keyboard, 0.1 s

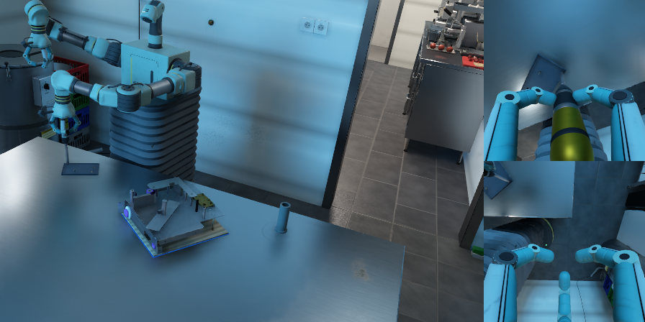R -820 677 2048, 1 100 0, -65 0 76, 36, tips 0 -26 133, 23 13 133, -22 13 133. L -646 882 1796, -1 100 1, -96 -2 29, 28, tips 0 22 132, 16 -12 131, -23 -8 131. Base. Camera 1025, 5 46 89, 99 -11 0

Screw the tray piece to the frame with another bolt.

L> r1 e1 x15
